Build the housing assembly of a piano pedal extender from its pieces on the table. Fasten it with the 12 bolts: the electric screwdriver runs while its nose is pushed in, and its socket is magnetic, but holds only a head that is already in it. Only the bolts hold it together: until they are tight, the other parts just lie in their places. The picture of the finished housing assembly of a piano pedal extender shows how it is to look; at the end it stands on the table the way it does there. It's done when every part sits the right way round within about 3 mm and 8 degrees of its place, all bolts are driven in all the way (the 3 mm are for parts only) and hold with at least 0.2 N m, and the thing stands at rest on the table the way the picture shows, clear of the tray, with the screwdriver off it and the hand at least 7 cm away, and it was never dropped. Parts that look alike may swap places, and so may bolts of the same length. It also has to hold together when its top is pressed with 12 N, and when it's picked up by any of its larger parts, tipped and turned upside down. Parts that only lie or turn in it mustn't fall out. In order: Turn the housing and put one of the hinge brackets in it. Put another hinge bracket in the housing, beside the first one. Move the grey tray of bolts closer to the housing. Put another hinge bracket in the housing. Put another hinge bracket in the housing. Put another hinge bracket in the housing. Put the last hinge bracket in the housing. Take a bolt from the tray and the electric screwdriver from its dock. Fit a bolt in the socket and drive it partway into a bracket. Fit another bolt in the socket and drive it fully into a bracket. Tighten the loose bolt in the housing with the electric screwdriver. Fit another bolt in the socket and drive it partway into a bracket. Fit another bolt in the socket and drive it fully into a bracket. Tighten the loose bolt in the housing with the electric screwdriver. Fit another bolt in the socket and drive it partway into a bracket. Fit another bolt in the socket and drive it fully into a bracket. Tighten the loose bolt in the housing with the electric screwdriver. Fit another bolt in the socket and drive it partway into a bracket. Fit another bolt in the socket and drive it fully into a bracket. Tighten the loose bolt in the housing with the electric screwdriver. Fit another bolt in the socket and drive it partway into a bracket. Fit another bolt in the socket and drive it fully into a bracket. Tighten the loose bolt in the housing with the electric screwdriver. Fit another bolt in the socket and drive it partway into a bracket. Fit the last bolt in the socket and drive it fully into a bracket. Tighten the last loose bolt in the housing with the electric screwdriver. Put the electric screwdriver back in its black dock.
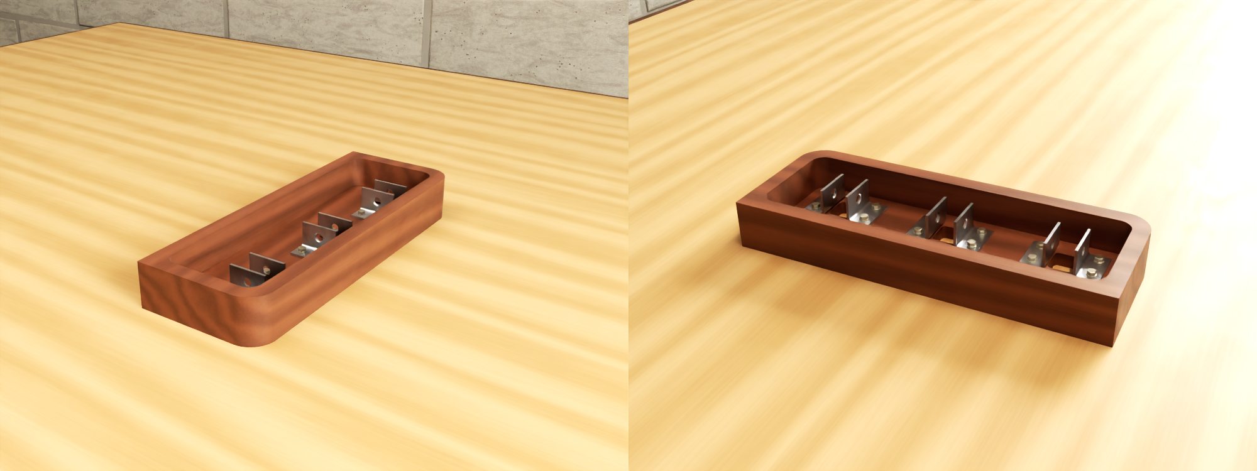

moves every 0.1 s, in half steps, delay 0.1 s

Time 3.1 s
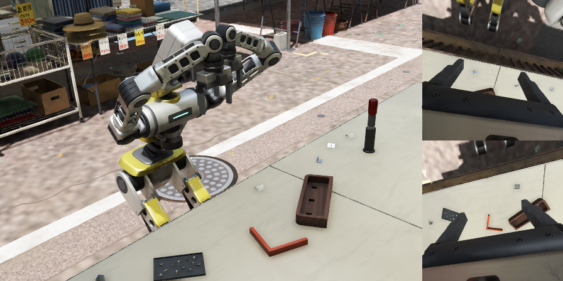C526 R492647613500600500573500568110e429626604 L505656677500600500574501568110e549636723

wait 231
R500498500 L500498500
R500488500e500488500 L500488500e500488500
R500472500e500472500 L500472500e500472500
R500460500e498458499 L500460500e500458500
R500450500e498448499 L500452500e500450500
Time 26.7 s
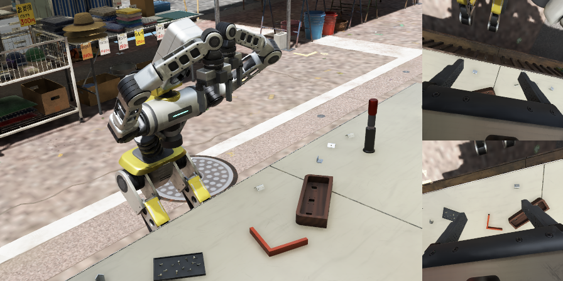C526 R492643613500600500573500568110e429620604 L505652677499600499574501568110e548630723

R500442500e499440497 L500444500e502442501
R500438500e500436496 L500438500e503434499
R500438500e500430491 L500436500e505430498
R502438501e498428486 L500438500e510430498
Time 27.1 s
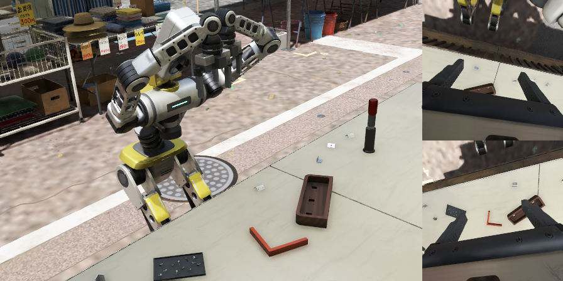C526 R492632613500600500573500568110e429611605 L505641677500600499574501568110e547621723

R502444501e499430481 L499444502e514434496
R502454501e500438475 L500454500e518442491
R500466500e499448472 L500466500e521454491
R501480498e499462472 L502480501e520468492
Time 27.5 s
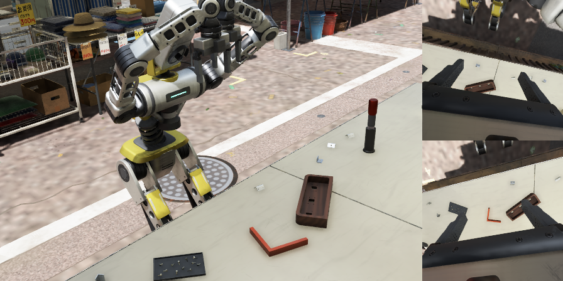C526 R492619613501600500573500568110e429598606 L504627677499600499574501568110e547607724

Re500478479 Le516482495
hold
hold
hold
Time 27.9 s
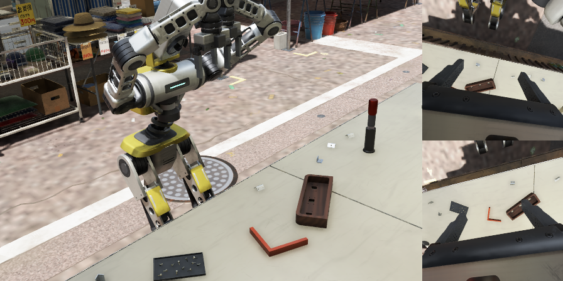C526 R492617613500600500573500568110e429595604 L505626677500600500574501568110e549605723

hold
hold
R498498499 L499500497 B496500496
R493498496500502500500 L497500494500502500500 B485500485
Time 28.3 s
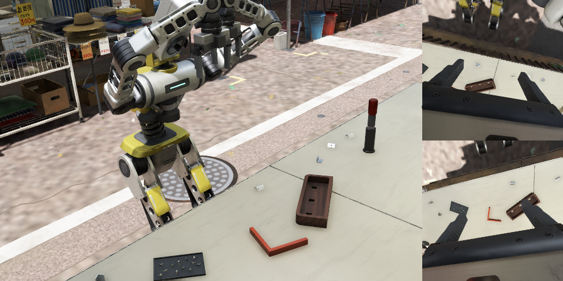C526 R492617613500600500574501568110e428595604 L504626677499600500574501567110e548605723

R478498491500506500500 L493498487500506500500 B471501471
R464496486500510500500 L485498481500510500500 B458502458
R461498484498512499500 L483498477500512500500 B448502449
R464500486498510499500e463498492 L486500479498510499500 B442502443
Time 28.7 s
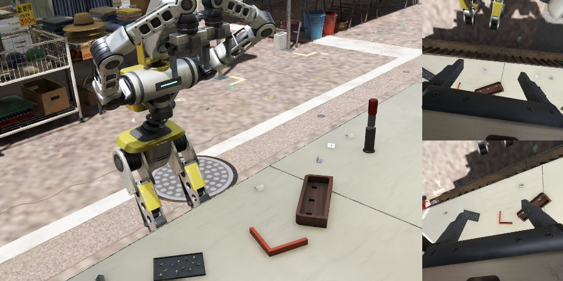C526 R464617618499600499585501553110e401596617 L488626678499600500585501553110e538605718

R473498491500506500500 L488500485498506499500 B441503441
R486498497500504500500 L493500492500504500500 B444504443
R502500501500500500500 L503500499 B450503449
R515500501 L511500506500498500500 B459502459
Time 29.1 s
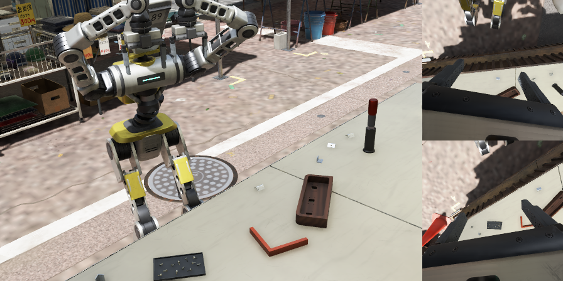C526 R434617632500600499593500536110e374596638 L469626686499600500593501536110e527604717

R526500502502494501500 L514500512500494500500 B471501471
R537502503502490501500 L519500515500490500500 B486500485
R541502504500490500500 L521502516500488500500 B501500492
R529502501500492500500 L515502510 B516500486
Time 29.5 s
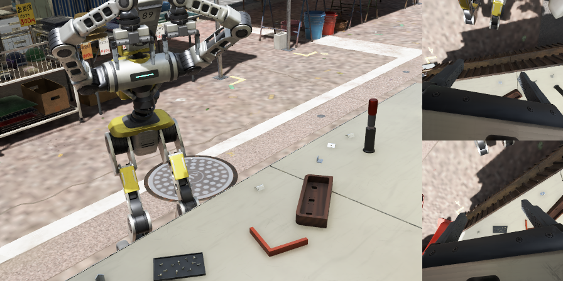C526 R427617642500600500594500534110e365595655 L464626695500600499594501534110e521605722

R505502498500498500500 L504500500 B530499472
R481502492500506500500 L492500485502506501500 B542498459
R467502490502510501500 L484502478502510501500e489494487 B551498449
R469500495502510501500 L487502482500508500500 B557497443
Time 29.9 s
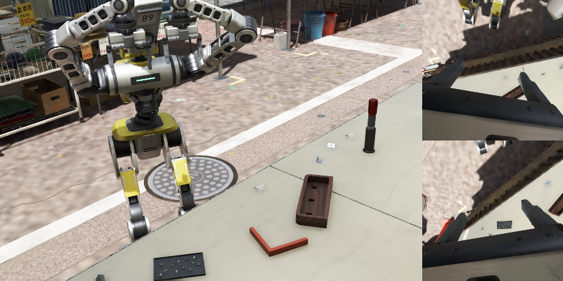C526 R420617623500600500598501521110e360596644 L463626672499600500598501521110e524605692

R478500500500508500500 L490500488500506500500 B559497441
R487500500 L492500494500504500500 B557497443
B552497448
R506498501500498500500 L502498505500498500500 B543498457
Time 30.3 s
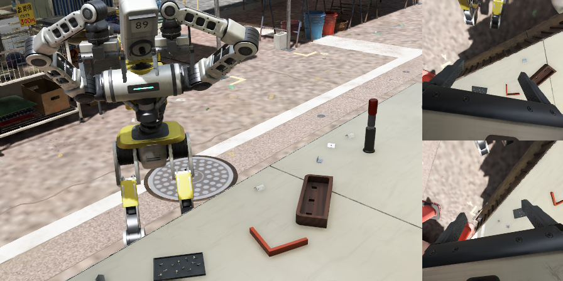C526 R406617602500600500600500502110e351596634 L458626641499600500600501502110e522605658

R518498500500494500500 L509498509500496500500 B531499469
R528500499500492500500 L518498514500492500500 B517499483
R537498499500490500500 L522498518498490499500 B505500497
R539498498498488499500 L524500519498488499500 B501500510
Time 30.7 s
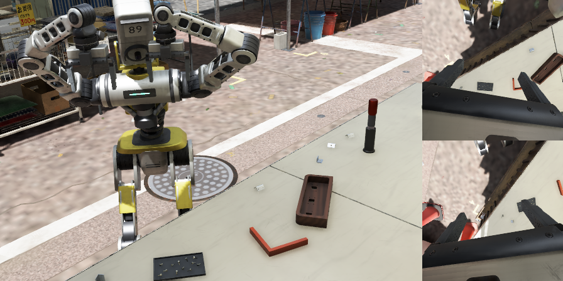C526 R403617590500600500600500499110e348596625 L456626628499600501600501499110e519605634

R542498497497488501500 L526500518500488500500 B504500523
R542502493500488500500 L525500513500488500500e523500526 B509500535
R539502494502488501500 L523500512500488500500 B512501545
R537500499500490500500 L518500516500490500500 B515501554
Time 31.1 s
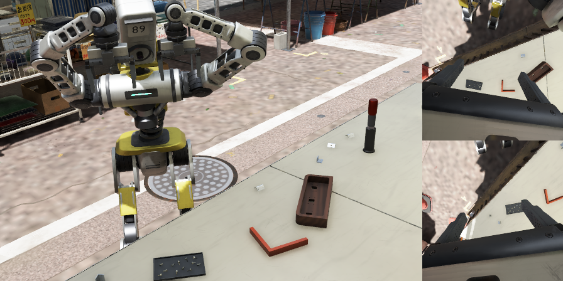C526 R420617587500600500599500516110e361596617 L466626633500600500599500516110e527605643

R533500502498492499500 L517500516500490500500e515500524 B517501563
R527502501500492500500 L513500514500492500500 B518501569
R523500503500492500500 L510500512500494500500 B519501573
R517498507 L506500510500496500500 B519501575
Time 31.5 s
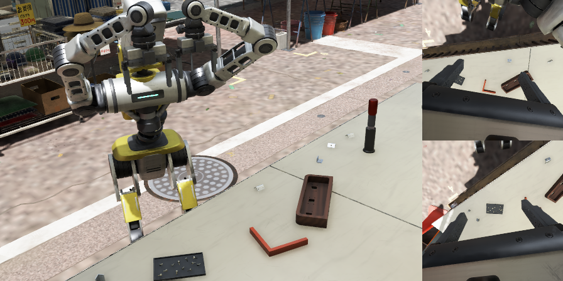C526 R452617582500600500589500545110e390596597 L482626640500600499590500544110e539606667

R510500503500498500500 L503500506500496500500 B519501575
R504500502500498500500 L503500504 B518501573
R500500500 L500500500 B517502569
R495500497500502500500 L498500495500502500500 B516501563
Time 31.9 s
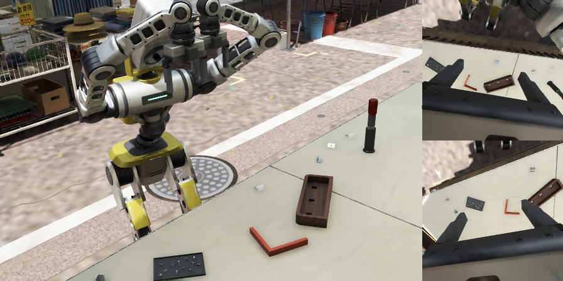C526 R475617584499600500578500563110e409596587 L492626647500600499578501563110e542606682

R488500493500504500500 L497500492500506500500 B514501555
R480500487500506500500 L494500486500506500500 B512500546
R478498486498508499500e472492490 L493498483500506500500 B509500535
R474500484500510500500 L494498481500508500500 B506500524
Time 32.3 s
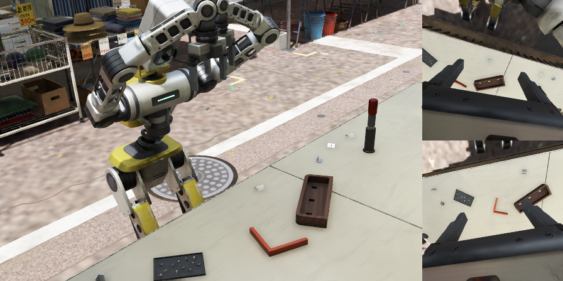C526 R489617586499600500569501572110e426596579 L498626650500600499569501572110e543606695

R471500482500510500500 L493500478500510500500 B503500511
R470500480500510500500 L494500477500510500500
R474500482500508500500 L493500478500510500500
R483500489500506500500 L495500488
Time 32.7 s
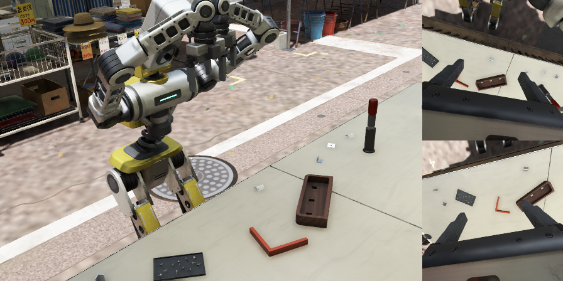C526 R487617583500600499573501569110e424595574 L498626646500600500573501569110e542605694

R493500496 L498500495500502500500e502504488
L501500498
hold
hold
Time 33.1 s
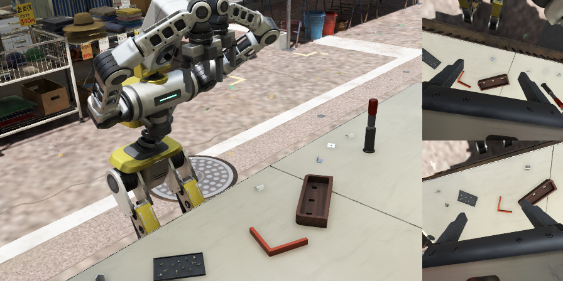C526 R485617582500600499574501567110e422595573 L498626645500600500574501567110e542605691

hold
L498500499
L500500500
hold
hold
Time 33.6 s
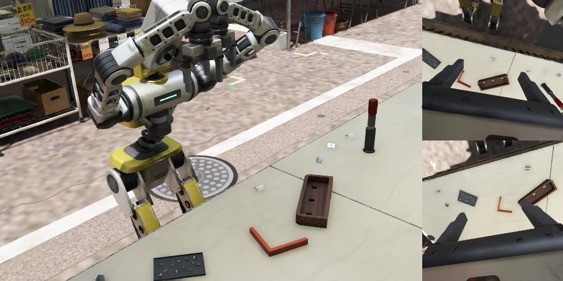C526 R485617582500600499574501567110e422595573 L498626645500600500574501568110e542605691

hold
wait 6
R496504495500506500500 L506506497500496500500e498498508
R489510490500516500500e478490500 L514516491500488500500e498496517
R478522482500532500500e455480504 L528530481500476500500e499498527
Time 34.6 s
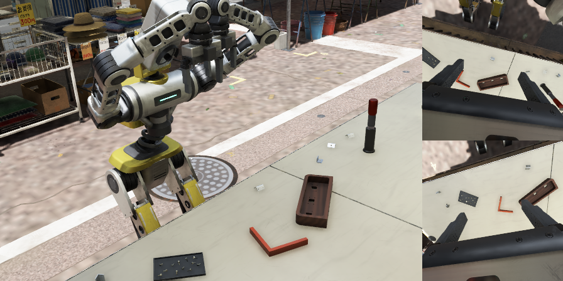C526 R484618581499600499578501563110e420595572 L499627644500600500571500571110e542605693

R467532473500548500500 L543544473500466500500e502504526
R459544462500562500500e440500482 L555556464500456500500
R455552456500572500460 L563564457500448500500
R449556455501576498460 L567568454500446500500
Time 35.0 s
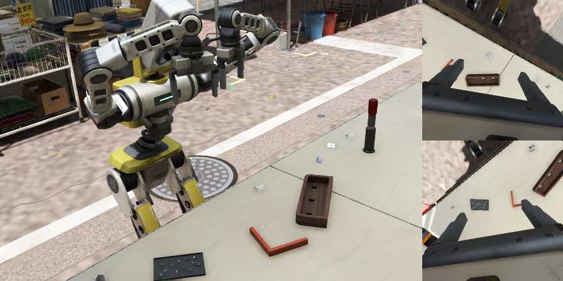C526 R477626574499600499595501530110e410593571 L509637638499600500549500587110e543606696

R446556456501578498460e432514483 L567568454498446499500
R445556453500578500460 L566568456498448499500e513524493
R446556452500578500469 L566568460498450499500
R446558452500578500500 L564572459498450499500
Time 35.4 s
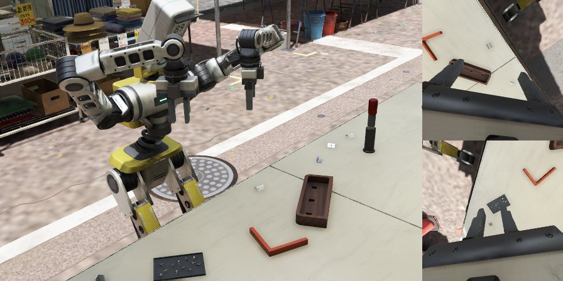C526 R463640563500600499593500464028e392598566 L526654627499600500506500600110e548614694

R447560454502578501500 L560574459500450500500
R449560455500578500500e449538480 L558574458500450500500
R450560453499578502500e452550475 L559572456498452499500
R448566452499578502500 L559574456499452497500
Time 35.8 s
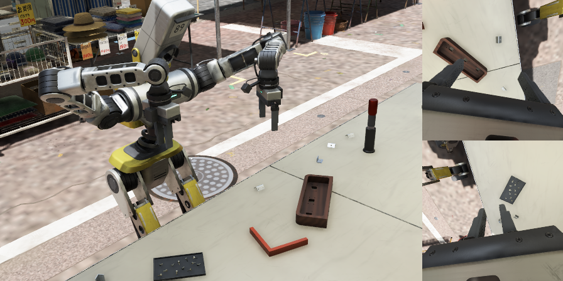C526 R453652554500600499563500422028e383603563 L537669619499600500473500596110e550619691

R445572453500578500500e450562478 L558576458499452497500e505522464
R447572454500578500500e450572478 L556578462498454499500
R447572454500578500500 L557578464498454499500
R447570454500578500500e455562495 L557580464500454500500
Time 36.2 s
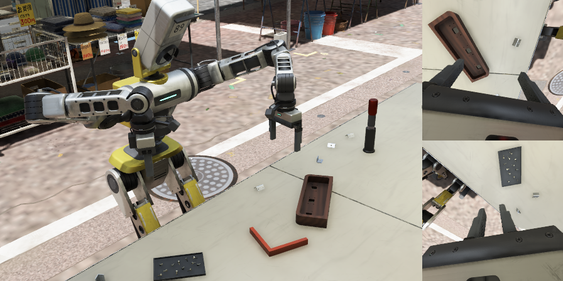C526 R440670542500600500501500400028e369620558 L552688610500600500437500578110e551626682

R449570455500576500500 L555580464500456500500
R449572455499576502500e464562499 L553580460498456499500
R449572455499576502500 L554580458498454499500
R446574456500576500500 L552574462498458499500
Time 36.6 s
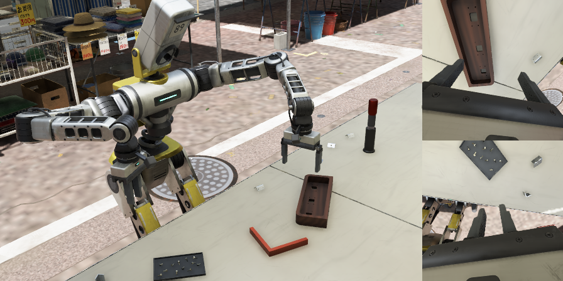C526 R430683534499600500451500413028e363630557 L562704603500600500417500556110e551633674

R448574457500574500500 L545568465498464499500
R450576458499574502500 L533552472498472499500
R451576456499574502500e480536508 L520534479498482499500
R449576455500574500500 L511516488498490499500
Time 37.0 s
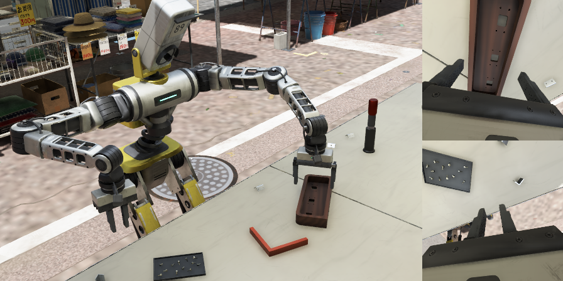C526 R419700524499600500412499453028e357639560 L571717596500600500406500533110e548643663

R449576455498574499500 L503504495
R455572461497568501500
R459568467499558502500
R470558475500542500500
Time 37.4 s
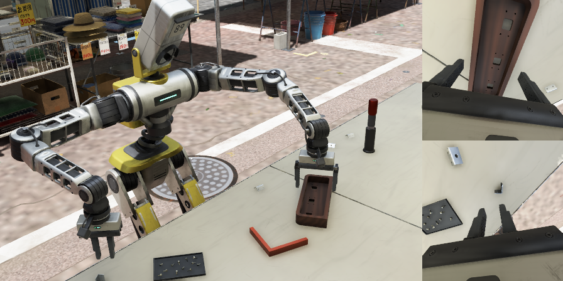C526 R407718514499600500400499510028e355645560 L572718595500600500405500531110e547645661

R481548485498526499500
R492538494498514499500
R497530496
R501522498
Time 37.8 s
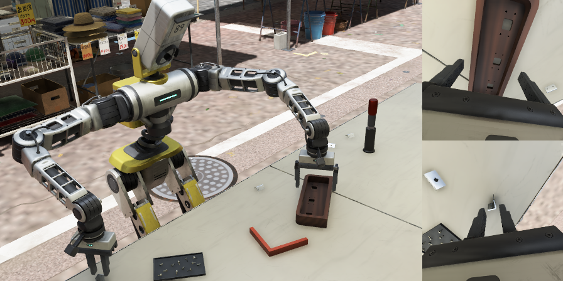C526 R404727512500600500403500523028e356646559 L572718595500600499405500531110e547645661

R500516500
hold
hold
hold
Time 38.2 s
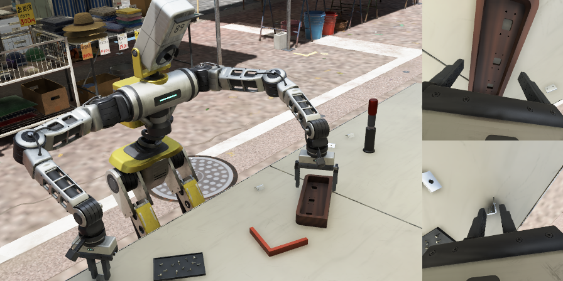C526 R404730512500600500403500523028e357646559 L572718595500600499405500531110e547645661

hold
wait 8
R500502500500500500486 L500502500
L500508500
L500514500
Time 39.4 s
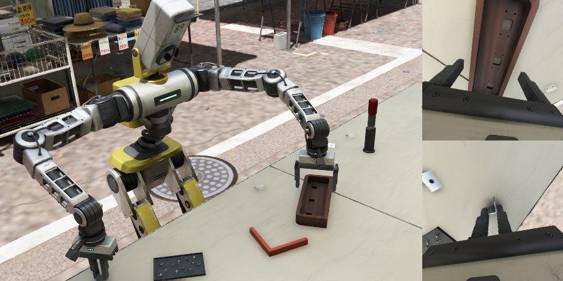C526 R404729512500600500403500523017e357646559 L572718595500600499405500531110e547645661

L500522500
L499528502
L499534502
L500536500
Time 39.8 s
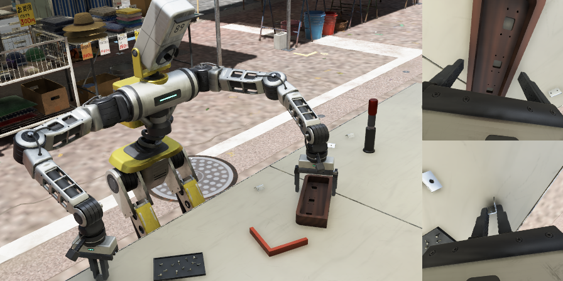C526 R404729512500600500403500523017e357646559 L572724595500600500405500531110e547648660

L498534499
L498526499
L502516501
L501510503
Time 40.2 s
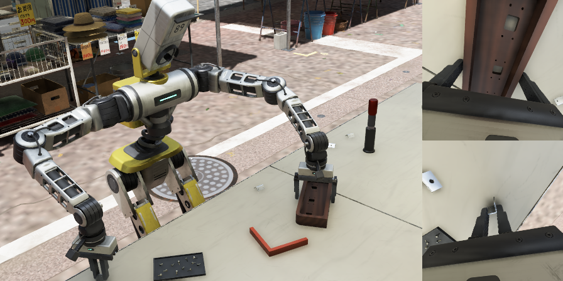C526 R404729512500600500403500523017e357646559 L572731595500600500405500531110e546652659

hold
hold
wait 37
L500500500500500500479
hold
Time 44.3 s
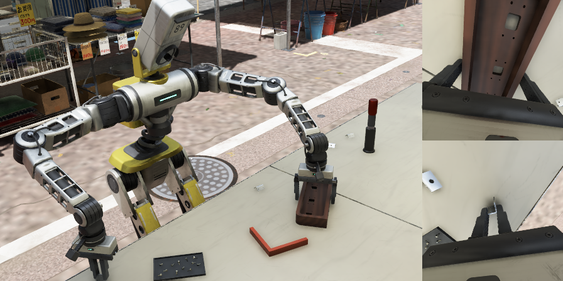C526 R404729512500600500403500523017e357646559 L572731596500600499405500531110e546652659

hold
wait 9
L498496499
L499490497
L501482498
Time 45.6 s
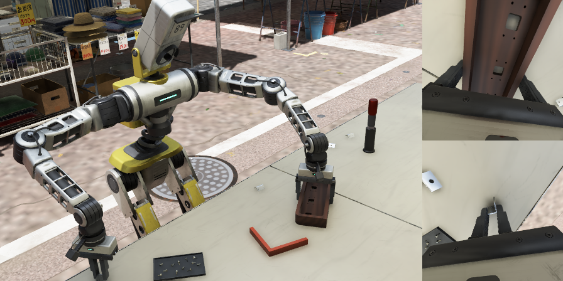C526 R404729512500600500403500523017e357646559 L572731596500600500405500531099e546652659

L501474498500498500500
L501468503500494500500
L502466505500490500500
L500472509500484500500
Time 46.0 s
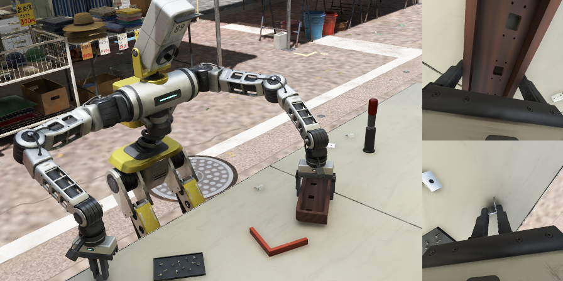C526 R404729512500600500403500523017e357646559 L572726596500600499404500529099e547650660

L500480513502474501500e505478512
Re500504500 L502486517500466500500
L500490521500460500500
L499494524502456501500e509486521
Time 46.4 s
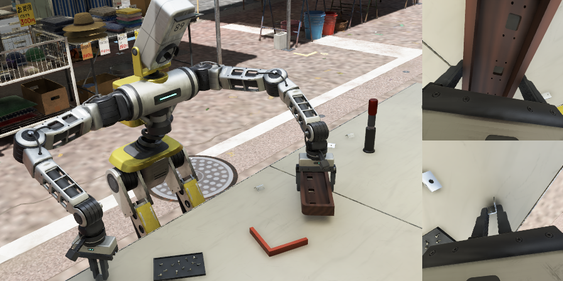C526 R404730512500600500403500523017e357646559 L572722598500600499401500510099e549645664

Re501500498 L500492521500456500500
L500498521500456500500e508486520
Re497508501 L500498522500456500500
L500492521500456500500e505484521
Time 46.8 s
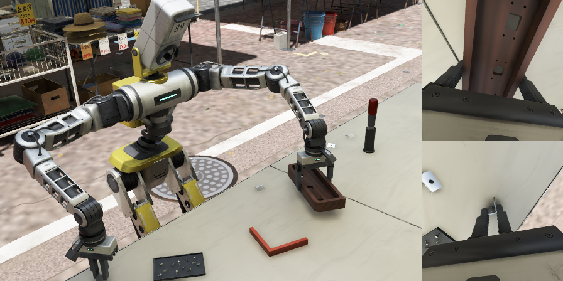C526 R404729512500600500403500523017e357646559 L572721604500600499404500472099e551642670

R499500502 L500498525502456501500
L500492521500454500500
L499498524500454500500
L500500522500456500500
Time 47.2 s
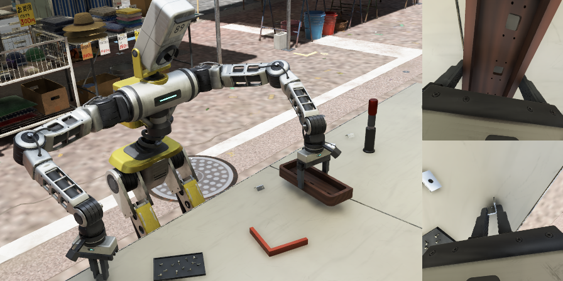C526 R404730512500600500403500523017e356647559 L572720608500600500417500444099e552641673

L500500522500456500500
L500500522500456500500
L500500522500456500500
L500500522500456500500
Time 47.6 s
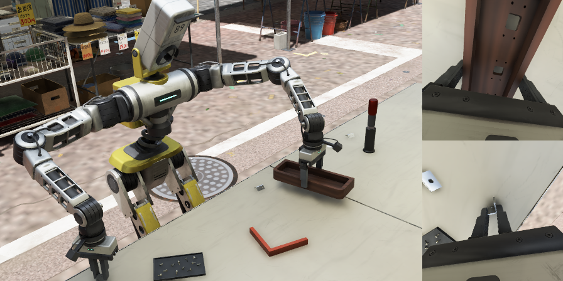C526 R404730512500600500403500523017e356647559 L572721613500600499441500419099e553639678

L500500522502456501500
L501502523502456501500e504504522
L500502522500456500500
L500504522500456500500
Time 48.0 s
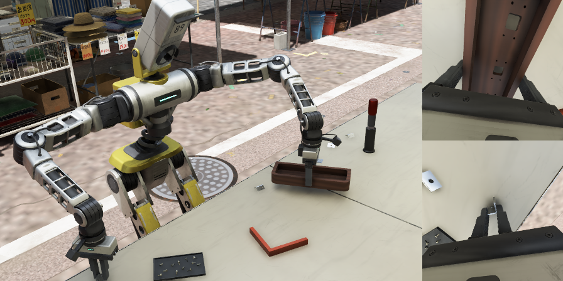C526 R404730512500600500403500523017e356647559 L572721618500600500471500404099e554639682

L500502521500456500500
L500504521500458500500
L500508518500464500500
L500512513500472500500e502512513
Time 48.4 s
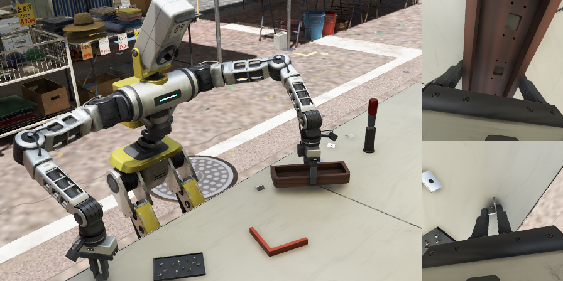C526 R404730512500600500403500523017e356647559 L572722623500600500505500400099e555639687

L500516509500482500500
L500520504500490500500
L499522502
L500522500500498500500
